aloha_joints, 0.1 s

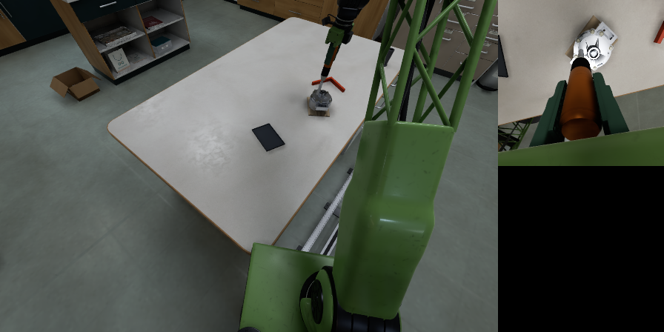R joints -1 37 87 2 54 -58, 926 22 252, 3 3 -100, 84 -54 0, 32. Torso joints 574. Base. Head 10 55. Camera 10 207 724, 57 10 -82, 17 -98 0
[-0.020, 0.651, 1.522, 0.035, 0.950, -1.010, 0.30, 0.574, 0.000, 0.000, 0.000, 0.174, 0.959]

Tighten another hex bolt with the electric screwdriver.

[-0.019, 0.633, 1.556, 0.008, 0.947, -0.993, 0.00, 0.574, 0.000, 0.000, 0.000, 0.174, 0.959]
